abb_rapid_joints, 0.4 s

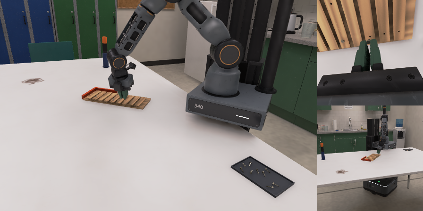R joints 62 39 109 -29 41 128, 205 -399 61, -32 -7 -94, -22 98 0, 6. Torso joints 480. Base. Camera 1028 218 469, -81 -43 -41, -48 88 3
MoveAbsJ [61.9,39.1,108.5,-28.7,41.4,128.4], vmax, fine, tool0;
g_MoveTo 6.0;
Set_torso [479.9];
Set_base [0.0,0.0,0.0];

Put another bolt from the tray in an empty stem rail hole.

MoveAbsJ [61.8,40.3,108.3,-29.2,40.6,129.2], vmax, fine, tool0;
g_MoveTo 0.0;
Set_base [0.2,0.0,0.0];
